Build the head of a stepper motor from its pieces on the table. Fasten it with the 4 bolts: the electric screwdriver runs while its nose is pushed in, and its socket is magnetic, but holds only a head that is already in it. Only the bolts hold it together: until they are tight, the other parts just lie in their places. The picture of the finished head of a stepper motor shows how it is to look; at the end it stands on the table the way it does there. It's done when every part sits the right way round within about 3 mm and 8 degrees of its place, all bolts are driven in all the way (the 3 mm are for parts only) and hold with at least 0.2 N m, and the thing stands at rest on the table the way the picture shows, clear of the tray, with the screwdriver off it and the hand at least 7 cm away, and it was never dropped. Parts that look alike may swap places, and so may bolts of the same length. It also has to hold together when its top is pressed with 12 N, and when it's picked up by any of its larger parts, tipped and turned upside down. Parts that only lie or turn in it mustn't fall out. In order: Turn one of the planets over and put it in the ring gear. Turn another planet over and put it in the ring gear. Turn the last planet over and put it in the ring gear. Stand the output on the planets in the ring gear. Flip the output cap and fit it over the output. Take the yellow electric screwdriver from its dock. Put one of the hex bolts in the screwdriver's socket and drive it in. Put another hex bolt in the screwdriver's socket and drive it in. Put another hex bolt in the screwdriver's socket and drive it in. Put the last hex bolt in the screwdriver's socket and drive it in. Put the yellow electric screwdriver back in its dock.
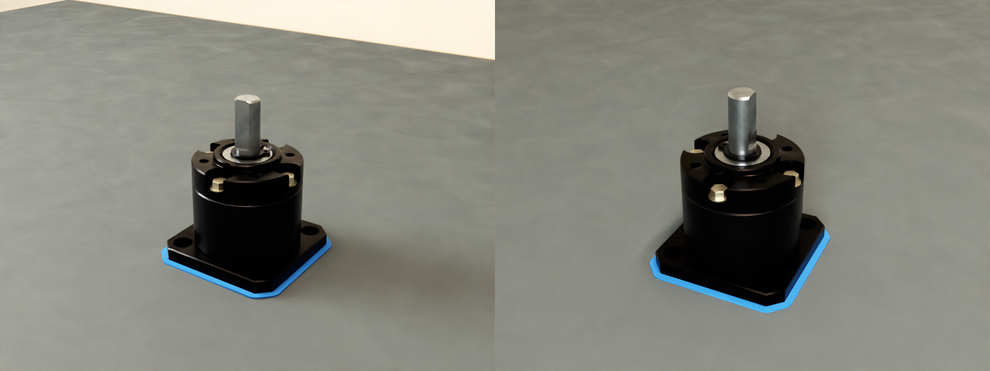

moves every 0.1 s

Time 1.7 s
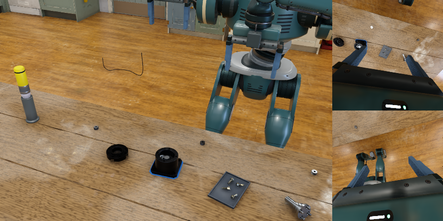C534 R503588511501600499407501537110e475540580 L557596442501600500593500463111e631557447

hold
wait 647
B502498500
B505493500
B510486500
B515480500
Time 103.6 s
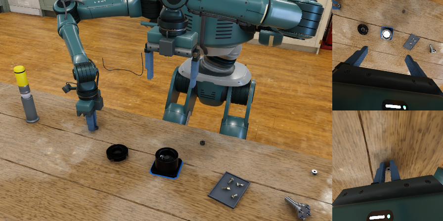C534 R436670478500600500516500599014e411586543 L504597429499600501593501464100e578557433

L502506503504492507460
L503508503506489510460
L503509503507487512460
R500498500 L503509504507486512460
R500495500 L503509504508486512461
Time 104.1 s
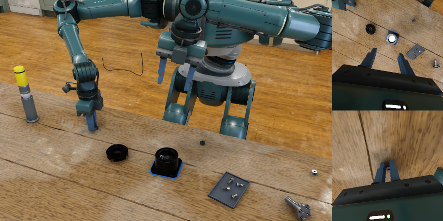C534 R436670478500600500516500599013e411586543 L505600431481598509597520484055e589563430

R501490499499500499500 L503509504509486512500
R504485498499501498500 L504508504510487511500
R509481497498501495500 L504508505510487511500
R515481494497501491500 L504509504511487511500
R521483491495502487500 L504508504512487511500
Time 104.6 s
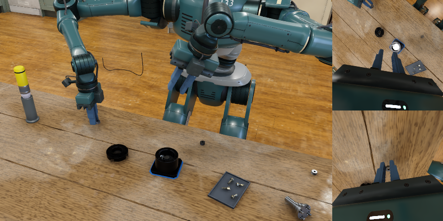C534 R440662477507600497518502598013e410584545 L507605433459589518591540512025e604573429

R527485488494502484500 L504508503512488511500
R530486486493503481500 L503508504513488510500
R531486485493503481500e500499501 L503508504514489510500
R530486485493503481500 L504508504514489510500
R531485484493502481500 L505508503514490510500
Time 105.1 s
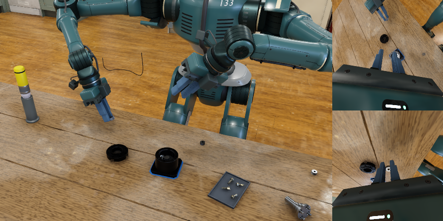C534 R455655470537592485524507597014e410584546 L509609435439575526577549541025e616582431

R531485484494502480500 L505508503515490509500
R530485484494502480500 L505508503515491509500
R529485485494502481500 L505508504515491509500
R529484486493502481500 L505508504516492509500
R530484486494502481500 L505507504517493509500
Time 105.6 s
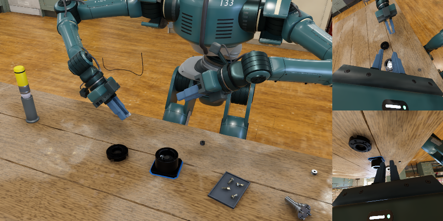C534 R470647462565572474530508595013e411587545 L512613436423555532560545566025e627592437

R530484486494502480500 L505507503517493509500
R529484486494502481500 L505506503517493508500e514514512
R529484486494502481500 L505506503517494508500
R530483486495501480500 L505506504518495508500
R529483486495501480500 L506507503518496508500
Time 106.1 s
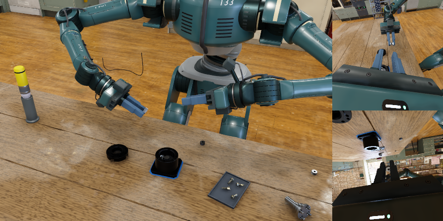C534 R486638455584542466535506593013e413595541 L515617438412532536546529584025e634601443

R528483486495501481500 L506506503518497508500
R527483487495501481500 L507507503518497508500
R528483488495501481500e510525488 L505506503517498508500
R527485488495501483500 L503505503516498507500
R525488489496500487500 L498504505514499506500
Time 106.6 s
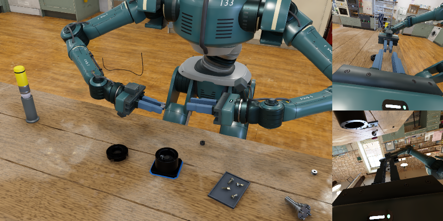C534 R501629448592509462538501593013e417608534 L517620439408507538538507592025e637611450

R521491490497500491500 L493503506510500504500
R515495493499500495500 L489501506505500503500
R510498496 L489501505502500501500
R505500498500500499500 L492501504
hold
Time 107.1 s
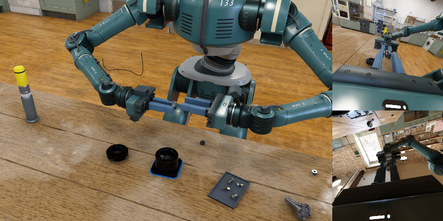C534 R508627444593500462538500593013e421613530 L513621442408499538538500592025e633616450

L499500500
R500500500
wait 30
L499500501
L497499502
L494499503501500501500
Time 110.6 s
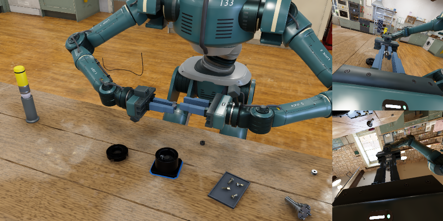C534 R508627444593500462538500593013e421614530 L512621442408500538538500592025e633616450

L491499503
L490500503501500501500
L491500504
L493500503
L496500502e497499497
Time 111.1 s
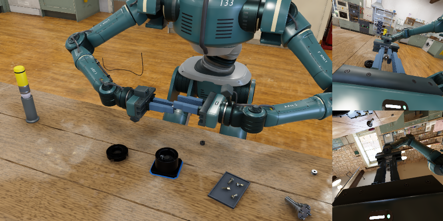C534 R508627444593500462538500593013e421614530 L508620444408498538538499592025e629618449

L498500501
hold
hold
hold
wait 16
L500500500501500500483
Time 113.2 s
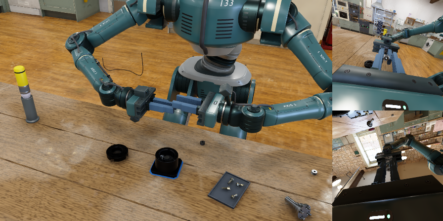C534 R508627444593500462538500593013e421614530 L507620444408498538538499592025e629618449

hold
hold
hold
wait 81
R500500500500500500515
R500500500500500500511
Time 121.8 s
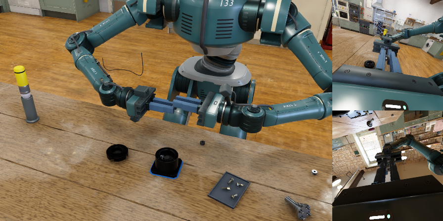C534 R508627444593500462538500593017e421614530 L507620444408497538538498592014e629618449

hold
hold
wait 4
R499500500
R497500501 L503500499
R492500503 L507500497
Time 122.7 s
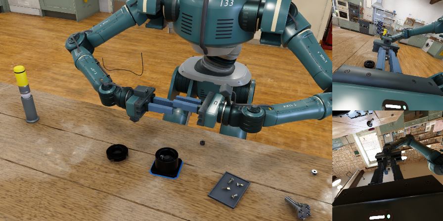C534 R507627445593500462538500593024e421614530 L508620444408497538538498592014e629618449

R484500507 L511501495499500499500
R476500510 L512503493498500497500
R467500514 L509507493497500493500
R460500517e489485526 L505510493496500488500
R456500519 L499512494495500484500
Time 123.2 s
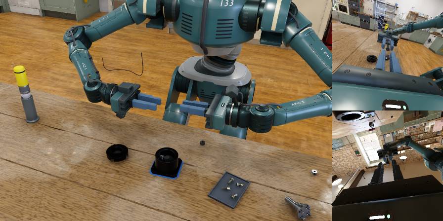C534 R493627451593500462538500593024e417609540 L513623441408508538538498592014e633613448

R456500519 L495513495494500482500
R462500516 L493514495494500481500
R472499511 L493514495493500481500
R484500506 L494515495493499481500e485469481
R492500502 L494515495493499481500
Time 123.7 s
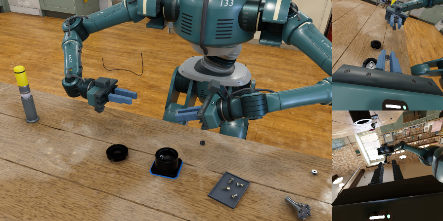C534 R476627458593500462538500593024e414604549 L509630439416542535537496593014e628599439

L494514495493499481500
L494513495493499481500
L495513495493499480500
L495513494493499480500
L495513493493499481500
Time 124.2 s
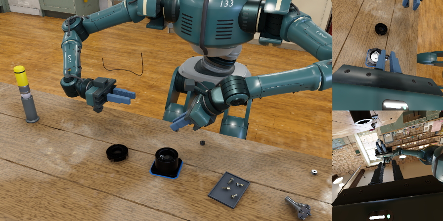C534 R476627458593500462538500593024e414604549 L506637436436572527534495594014e615585431

L496512494493499482500
L496512494493499481500
L496513494493499481500
L496513494493499481500
L496512495493499482500
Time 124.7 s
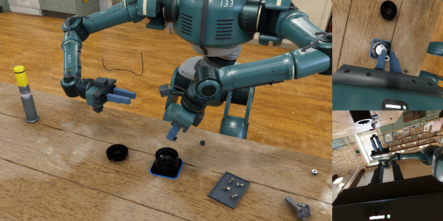C534 R476627458593500462538500593024e414604549 L504643433460590517532496595014e597576428

L497511494492499481500
L497510495492499482500
L497510495493499483500
L497513495494499485500
L498514496495499489500
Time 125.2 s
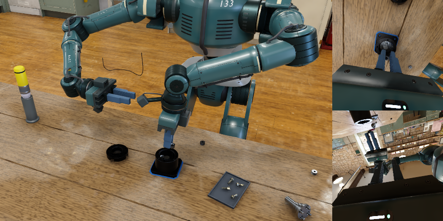C534 R476627458593500462538500593024e414604549 L503650430493600504529498596014e578572430

L499514497497499493500
L500511499499500496500
L500508500
L500504501
hold
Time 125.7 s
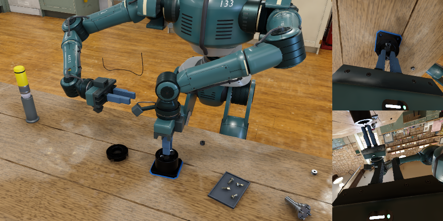C534 R476627458593500462538500593024e414604549 L502655429501600501528499596014e573574431

hold
hold
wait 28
L500501500
L500503499500499501500
L500506499
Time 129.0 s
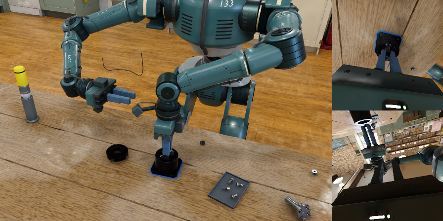C534 R476627458593500462538500593024e414604549 L502656429500600501527499596014e573574431

L500508500e500500500
L500508500500500501500
L501508500
L502508500
L501504500
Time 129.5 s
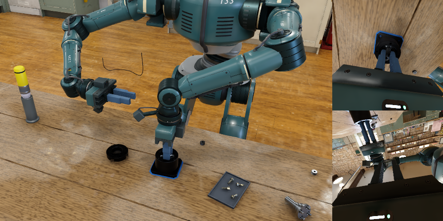C534 R476627458593499462538500593024e415603549 L503659429498600501527499596014e573576431

L501503500
hold
L501502500
hold
hold
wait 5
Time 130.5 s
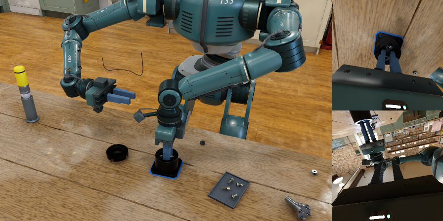C534 R476627458593500462538500593024e415603549 L503660429498600501527499596014e573576431

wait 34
L500500500
L500501501
hold
hold
L500501501500500500515
L500501501500500500504
hold
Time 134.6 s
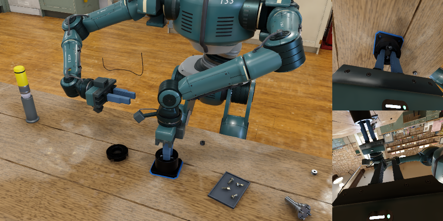C534 R476627458593500462538500593024e415603549 L503661429498600501527500596017e573576431

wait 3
L500500500
L500499500
L500498500
L500493500
L500488500
L499485500
L499485499
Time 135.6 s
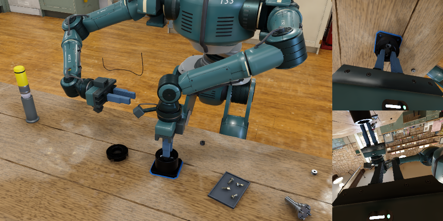C534 R476627458593500462538500593024e415603549 L502656429498600501527500596018e573574431

L499487499
L500491500
hold
hold
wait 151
L500498500
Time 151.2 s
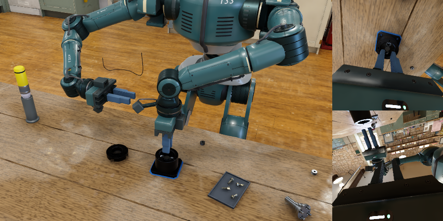C534 R476627458593500462538500593024e415603549 L502653429498600501527500596018e574572431

L499494500
L502491502
L507491506500500500507
L516495512
L525500519
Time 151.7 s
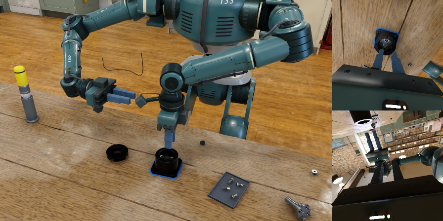C534 R476627458593500462538500593024e415603549 L505649432498600501527500596025e577569430

L534507525500501500500
L540512530500501499500
L541515534
L540516535500501499500e522499498
L537518533
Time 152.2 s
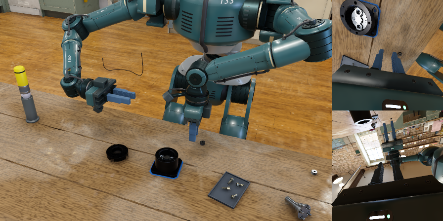C534 R476627458593500462538500593024e415603549 L525655448499600500529500596025e590568428

L531518526
L522519518
L512517510
L505512505
L502507502
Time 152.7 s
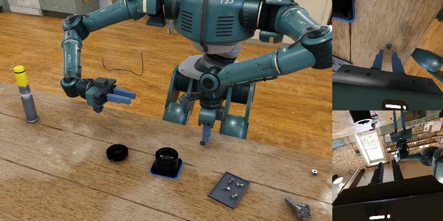C534 R476627458593500462538500593024e415603549 L535664456499600501529500596025e594573428

hold
hold
L500500500
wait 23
L500501500
L500502500
L500505500
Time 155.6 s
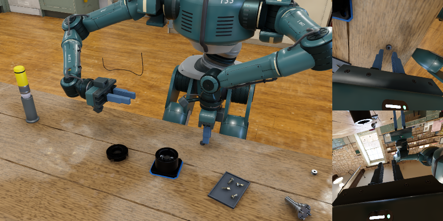C534 R476627458593500462538500593024e415603549 L535665456500600501529500596025e594573428

L500509501500501500500
L500511501
L500510500
L500507499
L500504500
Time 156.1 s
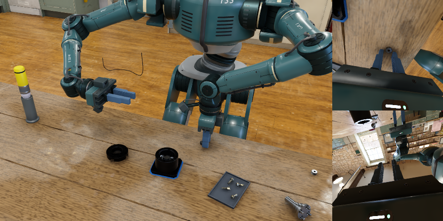C534 R476627458593500462538500593024e415603549 L535669456500600500530500595025e593576428

hold
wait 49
R501500500 L500500500500500500484
R504499499498500501500
R508498497494500503500
R514496494490500504500
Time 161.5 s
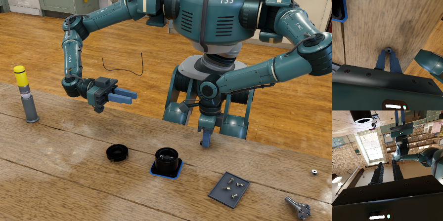C534 R477626457593500462538505592024e415603548 L535670456500600500530500595014e593577428

R520494492487500505500
R525493491484500506500
R527492490482500508500
R528491489482500508500 L500497500
R528491489483500507500 L500492500e501492500
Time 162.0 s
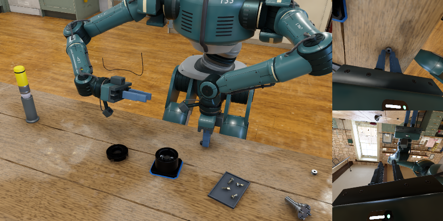C534 R490623452593500462535534587024e417608543 L535669456500600501530500595014e593576428

R527493489486500505500 L500485499501501501500
R525495490490501504500e505506485 L498482498502502503500
R520497491494501503500 L495481497503503507500
R515500493 L492482496504504511500
R508501496 L490484495505506515500
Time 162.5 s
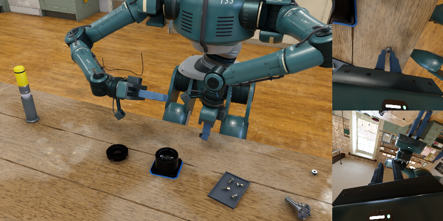C534 R501620448592500462533550580024e420611536 L534662456493600504533499594014e600571428

R503500498500500500500 L489486494506507517500
R501500500 L489487494506507518500
L489487494505507519500
L488486494504507519500
L488487494504506519500
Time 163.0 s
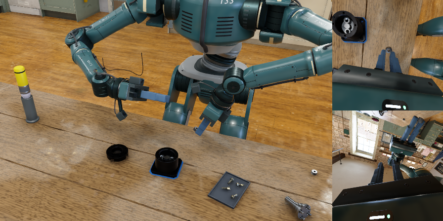C534 R502621447592500462533550580024e420612535 L528654453463592516544502590014e617574431

R500500500 L488487493504506519500
L489486494504506519500
L489485493503506519500
L489485493503505519500
L489485493502505520500
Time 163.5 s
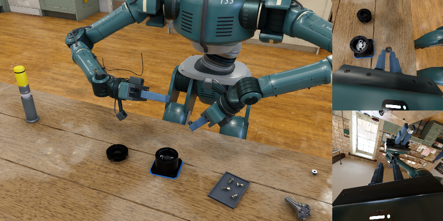C534 R502621447592500462533550580024e420612535 L521646449435571527551514585014e628581436

L490484493502505520500
L491484493501505520500
L491484493501504520500
L491485494501504520500
L491485494501503520500
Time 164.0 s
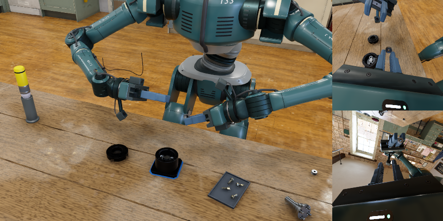C534 R502620447592500462533550580024e420612535 L517638445417544535550530581014e634596442

L491483493501502521500
L491482492501502521500
L491482492500502521500
L490484494500501519500
L488486497500501516500
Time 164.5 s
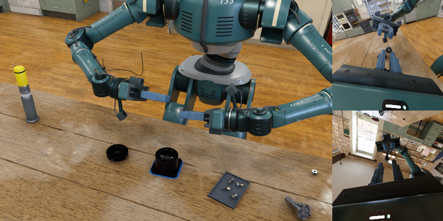C534 R502621447592500462533550580024e420612535 L512629441408511538539546580014e632611447

L487490499500500512500
L488494501500500507500e489509500
L490498503500500503500
L494499503500500501500
L497500501
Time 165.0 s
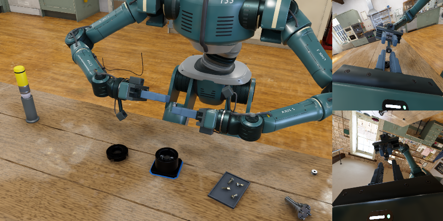C534 R502620447592500462533550580024e420612535 L507626442408500538533550580014e627616448

hold
L500500500
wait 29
R501500500
R503500499
R506500498
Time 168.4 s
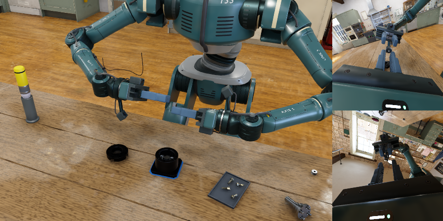C534 R503621447592500462533550580024e420612535 L506626442408500538533550580014e627616448

R508500497500500499500
R510500496
R510500495500500499500
R508500496
R505501498
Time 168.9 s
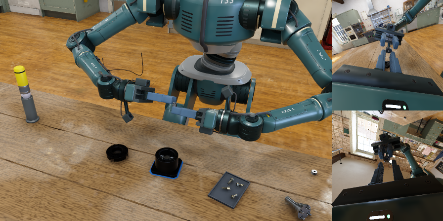C534 R507620445592498462534550580024e422614532 L506626442408500538533550580014e627616448

R503500499
hold
R500500500
hold
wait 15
R500500500500500500483
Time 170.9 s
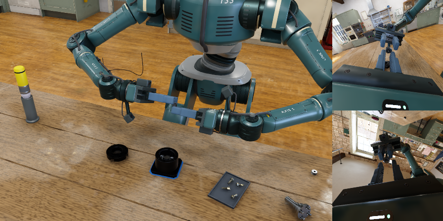C534 R508621445592499462534550580024e422614531 L506626442408500538533550580014e627616448

hold
hold
hold
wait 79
L500500500500500500515
L500500500500500500511
